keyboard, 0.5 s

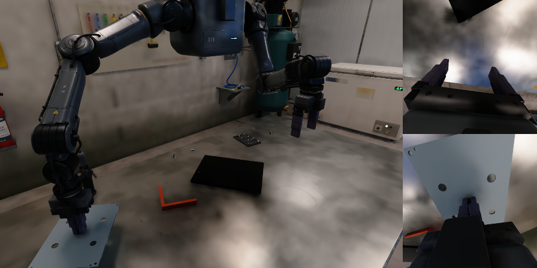R -362 524 518, -1 100 0, -100 -1 -8, 7. L 346 312 742, 0 100 1, 77 0 64, 94. Base. Camera 608, 0 40 92, 100 1 0

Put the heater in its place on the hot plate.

R> d3 r104 x7
